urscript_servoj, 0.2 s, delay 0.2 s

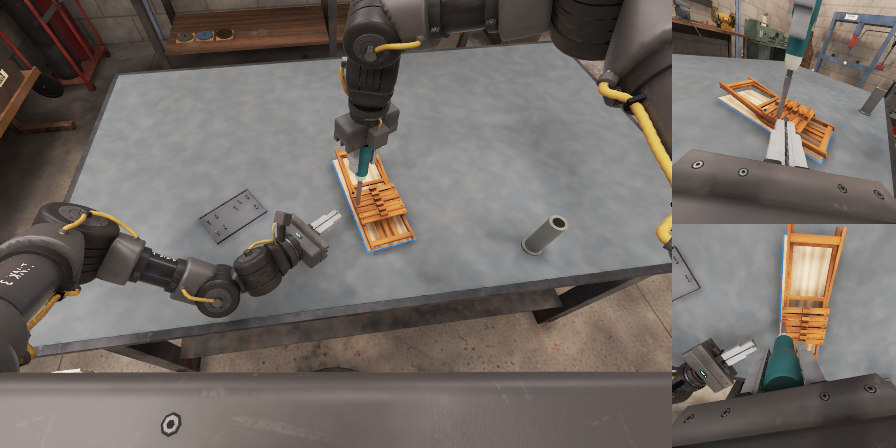R joints 105 2 -118 80 -64 18 -44, 570 -56 195, 1 0 -100, 54 -84 0, 35. L joints 54 25 -124 102 53 -25 -130, 505 3 83, 70 -69 -18, -71 -71 0, 2. Torso joints 754. Base. Head 0 58. Camera 120 0 675, 53 0 -85, 0 -100 0
servoj([1.8254, 0.0346, -2.0673, 1.3999, -1.1231, 0.3209, -0.7666]) # right
rq_move(175) # right
servoj([0.9447, 0.4440, -2.1602, 1.7731, 0.9307, -0.4385, -2.2729]) # left
rq_move(251) # left
set_torso([0.754])
set_base([0.000, 0.000, 0.0000])
set_head([-0.0017, 1.0125])

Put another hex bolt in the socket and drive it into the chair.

servoj([1.9254, 0.0275, -1.9914, 1.4562, -1.1971, 0.3863, -0.6939]) # right
rq_move(255) # right
servoj([0.9440, 0.4451, -2.1607, 1.7747, 0.9326, -0.4373, -2.2750]) # left
rq_move(254) # left
set_base([0.000, 0.000, -0.0001])
